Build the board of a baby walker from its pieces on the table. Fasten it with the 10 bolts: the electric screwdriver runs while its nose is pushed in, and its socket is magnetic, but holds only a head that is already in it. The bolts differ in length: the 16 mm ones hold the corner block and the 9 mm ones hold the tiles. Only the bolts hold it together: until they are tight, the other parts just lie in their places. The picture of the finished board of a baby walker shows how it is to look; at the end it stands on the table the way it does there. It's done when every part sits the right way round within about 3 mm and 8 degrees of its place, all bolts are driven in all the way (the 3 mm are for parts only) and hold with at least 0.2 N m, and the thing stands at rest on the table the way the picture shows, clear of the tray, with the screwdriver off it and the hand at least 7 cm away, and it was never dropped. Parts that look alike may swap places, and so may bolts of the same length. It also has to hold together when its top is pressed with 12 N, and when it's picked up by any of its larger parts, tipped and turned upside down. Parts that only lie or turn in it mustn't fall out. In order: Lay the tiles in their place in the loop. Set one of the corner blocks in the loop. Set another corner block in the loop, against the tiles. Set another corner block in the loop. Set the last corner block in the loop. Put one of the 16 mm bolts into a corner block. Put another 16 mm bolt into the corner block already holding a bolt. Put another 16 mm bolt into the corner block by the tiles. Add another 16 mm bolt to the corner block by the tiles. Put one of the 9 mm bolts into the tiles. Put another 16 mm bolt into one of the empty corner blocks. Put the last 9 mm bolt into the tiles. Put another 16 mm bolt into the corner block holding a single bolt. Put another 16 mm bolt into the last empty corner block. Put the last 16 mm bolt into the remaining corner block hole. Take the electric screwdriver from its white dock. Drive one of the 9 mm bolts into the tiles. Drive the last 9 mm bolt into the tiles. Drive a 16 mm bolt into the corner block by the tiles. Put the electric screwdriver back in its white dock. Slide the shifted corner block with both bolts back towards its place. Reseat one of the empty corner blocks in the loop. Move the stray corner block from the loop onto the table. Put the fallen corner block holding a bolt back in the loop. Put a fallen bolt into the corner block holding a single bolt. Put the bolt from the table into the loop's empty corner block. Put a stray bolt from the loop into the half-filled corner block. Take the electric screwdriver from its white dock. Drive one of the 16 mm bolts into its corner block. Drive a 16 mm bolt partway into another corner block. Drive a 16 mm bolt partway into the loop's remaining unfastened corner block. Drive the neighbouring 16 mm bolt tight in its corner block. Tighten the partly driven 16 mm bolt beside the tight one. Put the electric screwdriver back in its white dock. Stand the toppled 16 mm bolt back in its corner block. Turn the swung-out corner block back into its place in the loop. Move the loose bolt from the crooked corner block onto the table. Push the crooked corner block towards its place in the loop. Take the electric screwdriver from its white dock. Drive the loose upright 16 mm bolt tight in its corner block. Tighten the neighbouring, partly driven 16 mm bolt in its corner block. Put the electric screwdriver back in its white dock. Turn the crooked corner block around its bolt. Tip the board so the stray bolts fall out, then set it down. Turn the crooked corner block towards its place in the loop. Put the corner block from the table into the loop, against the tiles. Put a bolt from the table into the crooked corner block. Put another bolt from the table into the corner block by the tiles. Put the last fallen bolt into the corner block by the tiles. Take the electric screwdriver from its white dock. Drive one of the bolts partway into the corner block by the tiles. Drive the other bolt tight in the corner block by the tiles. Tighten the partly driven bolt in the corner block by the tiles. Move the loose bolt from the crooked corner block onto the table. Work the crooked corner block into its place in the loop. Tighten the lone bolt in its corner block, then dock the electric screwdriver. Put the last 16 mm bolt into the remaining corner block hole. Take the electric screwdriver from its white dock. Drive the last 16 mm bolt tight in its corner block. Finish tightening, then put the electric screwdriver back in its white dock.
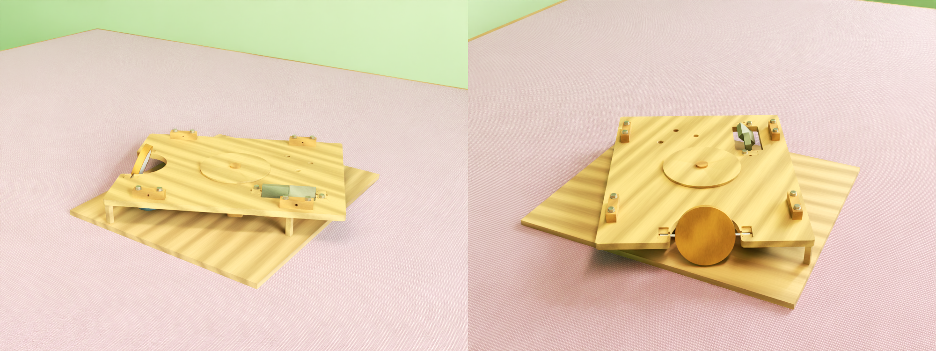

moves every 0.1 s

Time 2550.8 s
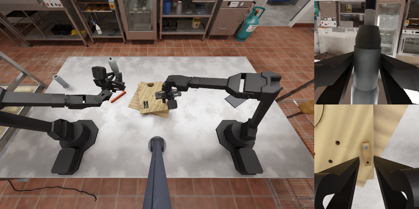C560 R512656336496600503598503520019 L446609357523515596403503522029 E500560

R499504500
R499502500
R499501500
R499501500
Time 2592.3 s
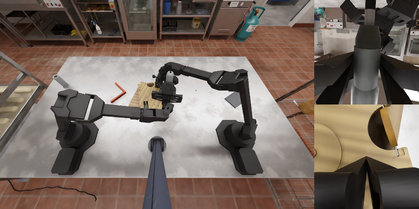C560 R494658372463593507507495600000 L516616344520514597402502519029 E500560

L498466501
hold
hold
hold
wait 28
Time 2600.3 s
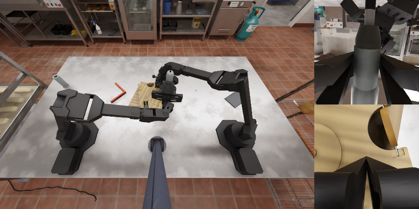C560 R494658372463593507507495600000 L516615344520514597402503519029 E500560

hold
hold
hold
hold
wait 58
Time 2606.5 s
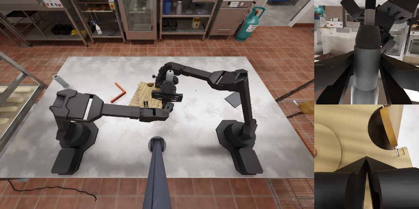C560 R494658372463593507507495600000 L516615344520514597402503519029 E500560

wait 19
R502503499500500499500
R499490502501500502500
R497477503502500503500
R496465504503500504500
R499454505503503504500
R505444509502507504500
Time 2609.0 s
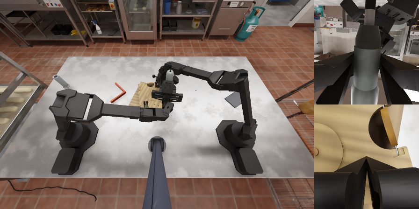C560 R494656371463593506508496600000 L516614344520514597402504519029 E500560

R513445512500512504500
R523456515498517502500
R530469517497521501500
R534478517496523500500
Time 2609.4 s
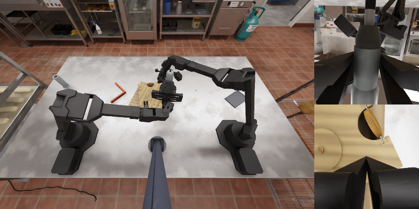C560 R500648374465593508524500597000 L516614344520514597402504519029 E500560

R534483514496523500500
R533484512496522501514
R532484510497522501512 L497469503
R532483510497522501500 L495463506502499494500
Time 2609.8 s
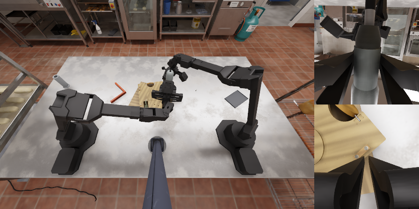C560 R511649378471595509549507587010 L516614344520514597402503519029 E500560

R533483510497522501500 L488459515502497494500
R534483510498522501500 L480458527502494494500
R535484510498523500500 L470458539502491494500
R534485509498523500500 L462461549502488494500
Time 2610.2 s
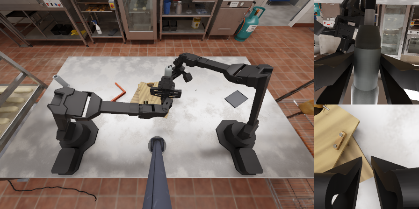C560 R522650380476596510570510571012 L513611349516513598401503516029 E500560

R533486507498523500500 L456465554502486495500
R533487506498522500500 L453467554502486495500
R534487504498523500500 L452469553502486495500
R534487503498523500500 L451470551502487495500
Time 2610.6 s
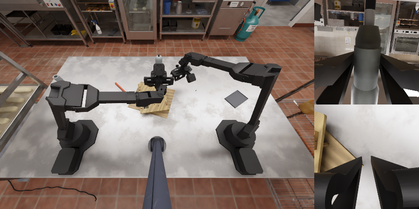C560 R533651382481598510586512550012 L500609367501514599400503501029 E500560

R534487502498523500500 L450471548503487495500
R534488501499522500500 L448471546503486495500
R534489500499523500500 L447471543503486495500
R534490499499523500500 L445470541504486495500
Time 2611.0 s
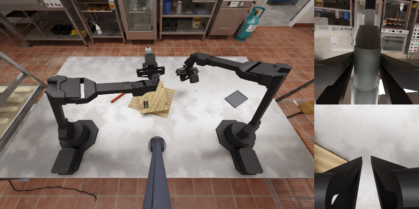C560 R544652381486599509596511525012 L485609382487514598401503486029 E500560

R534491499499523500500 L443470539504487496500
R534491498500523500500 L441470536504487496500
R534491498500523500500 L440470534504486496500
R534491497500523500500 L438470533504486496500
